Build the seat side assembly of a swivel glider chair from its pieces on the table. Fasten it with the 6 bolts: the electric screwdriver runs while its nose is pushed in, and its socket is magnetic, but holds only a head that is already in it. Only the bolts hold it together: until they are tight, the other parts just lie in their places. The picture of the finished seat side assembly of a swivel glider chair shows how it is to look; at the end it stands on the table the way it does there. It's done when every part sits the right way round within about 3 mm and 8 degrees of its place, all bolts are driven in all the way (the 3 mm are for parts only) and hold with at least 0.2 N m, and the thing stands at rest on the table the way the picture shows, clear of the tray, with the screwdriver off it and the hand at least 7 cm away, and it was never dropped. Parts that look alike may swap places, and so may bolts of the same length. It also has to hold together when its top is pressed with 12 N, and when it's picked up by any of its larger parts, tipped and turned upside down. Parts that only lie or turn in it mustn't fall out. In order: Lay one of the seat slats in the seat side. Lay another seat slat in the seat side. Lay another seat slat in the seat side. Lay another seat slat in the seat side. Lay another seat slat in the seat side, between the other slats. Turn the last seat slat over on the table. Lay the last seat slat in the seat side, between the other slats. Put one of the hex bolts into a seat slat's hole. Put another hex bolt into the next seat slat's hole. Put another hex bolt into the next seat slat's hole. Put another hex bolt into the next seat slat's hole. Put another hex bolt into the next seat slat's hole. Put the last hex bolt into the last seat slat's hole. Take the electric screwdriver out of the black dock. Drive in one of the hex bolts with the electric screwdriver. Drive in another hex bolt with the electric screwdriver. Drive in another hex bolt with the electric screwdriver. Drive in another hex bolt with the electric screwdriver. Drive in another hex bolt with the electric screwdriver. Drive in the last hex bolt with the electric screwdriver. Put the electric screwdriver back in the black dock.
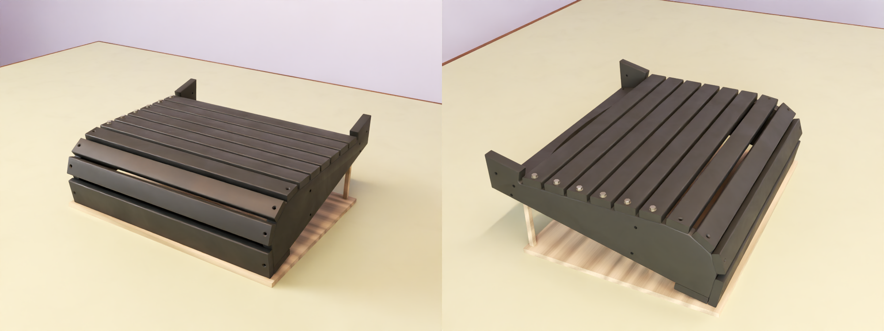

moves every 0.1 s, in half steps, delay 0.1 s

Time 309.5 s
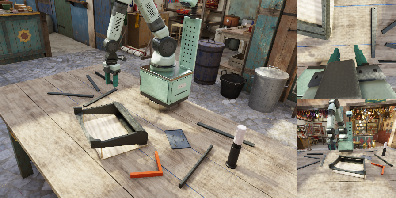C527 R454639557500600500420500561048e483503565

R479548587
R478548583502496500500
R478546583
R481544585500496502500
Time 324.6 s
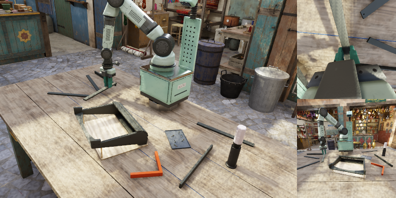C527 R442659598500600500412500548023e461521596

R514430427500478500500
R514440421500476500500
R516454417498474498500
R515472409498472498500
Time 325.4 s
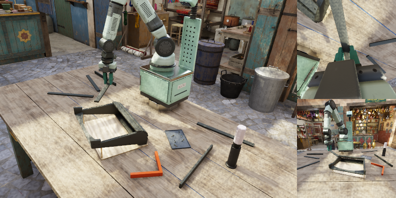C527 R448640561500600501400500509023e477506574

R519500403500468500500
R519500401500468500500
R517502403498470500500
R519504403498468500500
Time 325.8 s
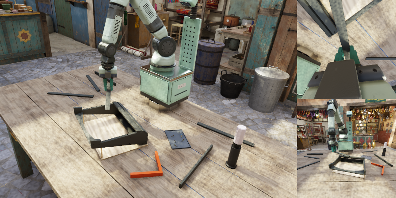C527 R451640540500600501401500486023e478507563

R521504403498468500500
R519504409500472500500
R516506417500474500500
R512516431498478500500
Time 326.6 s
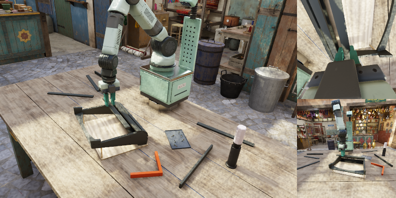C527 R457646508500600500412500452023e476516544

hold
R500498500500498500500
hold
hold
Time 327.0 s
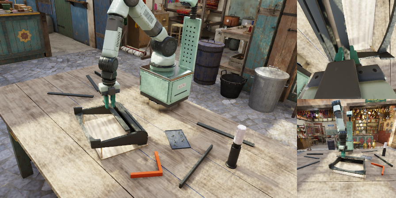C527 R457648508499600500412500452023e475517543

hold
hold
hold
hold
hold
hold
hold
hold
hold
hold
hold
R500500500
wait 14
R500504500
R500514500
R500518498
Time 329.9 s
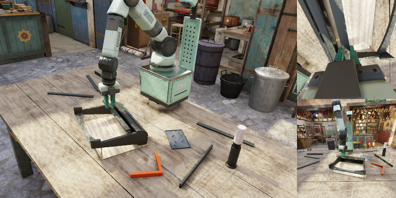C527 R457648508499600500412500452023e475518543

R502516498
R502510500
R500506500
R500504500
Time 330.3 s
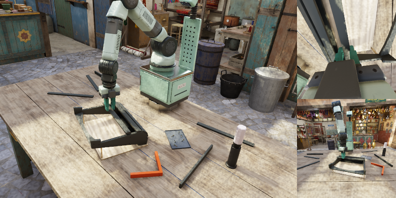C527 R457651507499600500412500452023e474520541

hold
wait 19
R500500500
R500502500
R500504500
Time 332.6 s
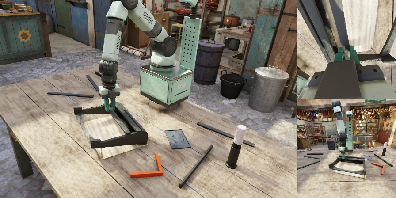C527 R457652507499600500412500452023e474520540

R500504500
hold
R500500500502500500514
R500500500502500500504
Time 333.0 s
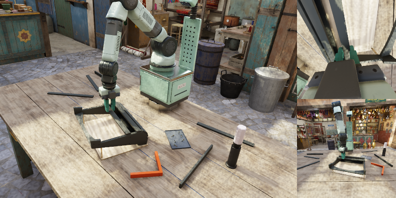C527 R457652508499600500412500452023e474521540

hold
hold
hold
hold
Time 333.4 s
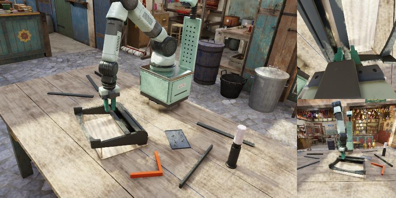C527 R457653508499600501412500452027e474521539

hold
R500498500
R502494500
R502492500
R500492502500500500473
R491492513
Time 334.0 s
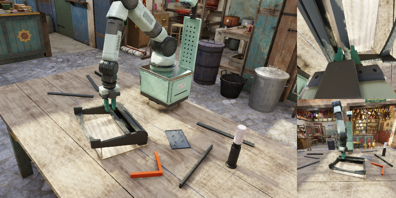C527 R458652507500600501412500452027e474520540

R483494525
R476496537498500500500
R474496545
R476496543
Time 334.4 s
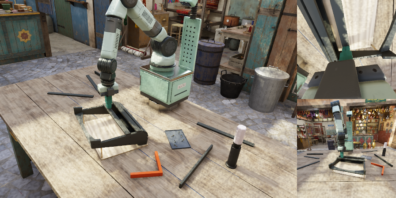C527 R454650512499600500412500452000e473519544

R480498535
R487504523
R493506512
R496506506
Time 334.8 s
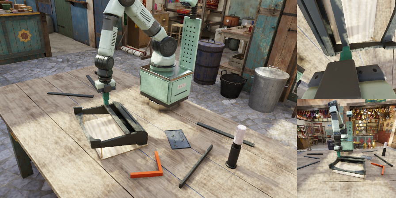C527 R450650520500600500412500452000e470518550

hold
hold
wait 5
R500502500
R500506500
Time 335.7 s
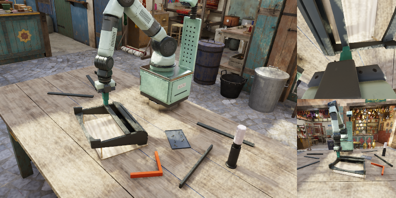C527 R450651521499600500412500452000e470518550

R500506500
R500506500
hold
R500504500
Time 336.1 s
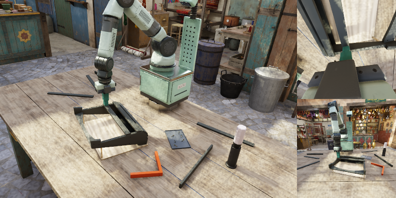C527 R450652521499600500412500452000e469519549

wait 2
R498502500
hold
R500504498
R500502496
R502502498
hold
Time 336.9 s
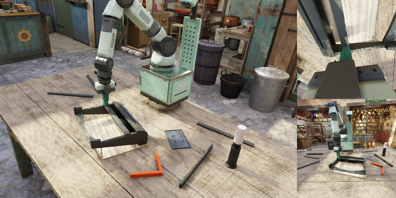C527 R450652521500600500412500452000e469519549

R504502502
R502502504
R500502504
R498504502
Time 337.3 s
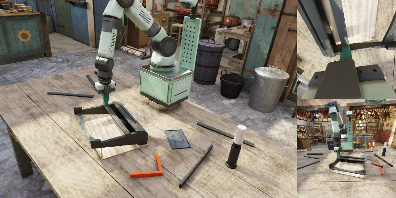C527 R450652521499600500412499452000e469519549

hold
R498502498
hold
hold
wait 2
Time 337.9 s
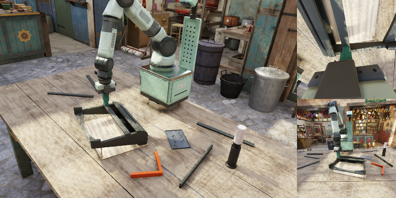C527 R450652521500600500412500452000e469519549

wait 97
R496496500
R494480502
R487468511500496500540
R469476528500488500540
R450486545500482500540
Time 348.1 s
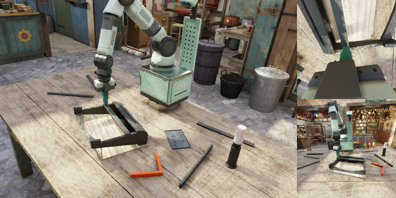C527 R449648522500600500413500451000e470517552

R441498557500478500540
R435504566500476500533
R430508568500474500500
R428510568500474500500
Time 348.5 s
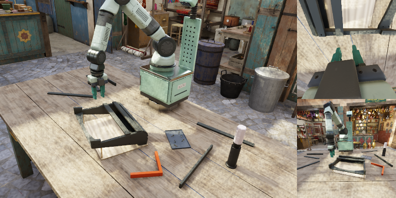C527 R437647534500600500422500438043e464518565

R427510566500474500500
R430512568500474500500
R429514566500474500500
R427518566500474500500
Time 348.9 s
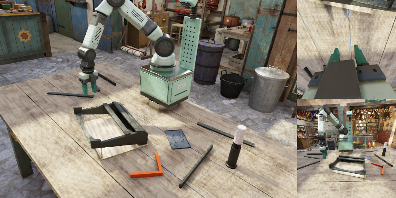C527 R421649548500600500435500424048e457524579

R429518564500474502500
R428520568500474502500
R428520568500474500500
R431520566500474500500
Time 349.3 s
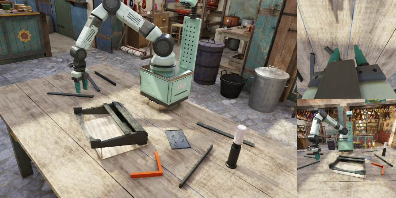C527 R405653563500600500452500412048e451533592

R433522566500476502500
R431524564500476502500
R431528564500474500500
R435530560500476500500
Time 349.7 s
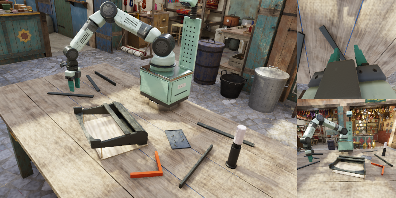C527 R390658578500600500470500405048e446546603

R437528557500478502500
R445530549500480502500
R458536538500484500500
R473540525500490500500
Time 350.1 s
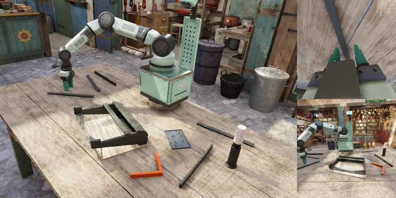C527 R377665590500600500486500401048e442561608

R487536513
R496526504500498502500
R500512500
hold
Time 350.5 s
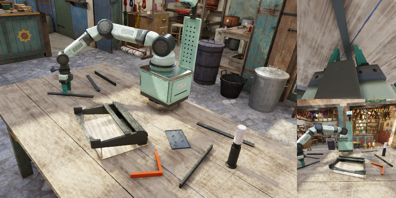C527 R373672593500600500491500400048e441570608

hold
hold
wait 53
R500508498
R500516496
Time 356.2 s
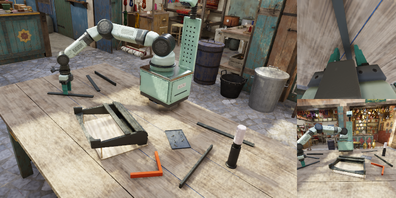C527 R373672593500600500491500400048e441570608

R500518496
R500516498
R500512500
hold
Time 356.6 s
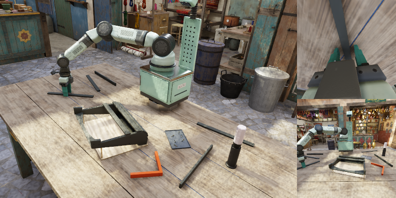C527 R373676593500600500491500400048e440572608

hold
R500500500500500500462
hold
hold
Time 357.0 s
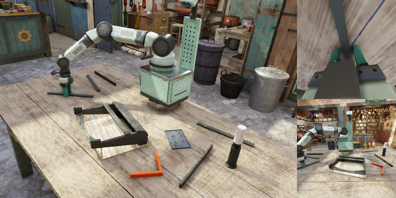C527 R373676593500600500491500400038e440573607

hold
hold
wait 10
R500492500
R500474500
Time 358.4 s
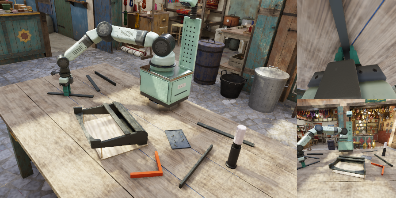C527 R373676593500600500492500400023e440573607

R510464499
R530466500
R540484500
R538506500
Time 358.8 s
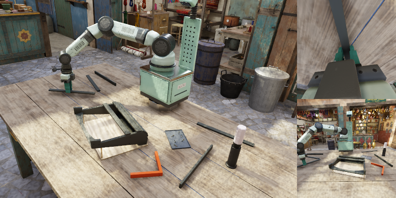C527 R377670593499600500491500400023e442565609

R530520500
R514526501
R502524500
R500518500
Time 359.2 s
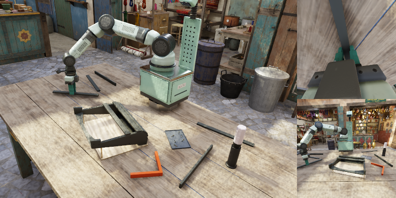C527 R382674593500600500491500400023e443563611

R500508500
R498504500
R498502500500500500525
hold
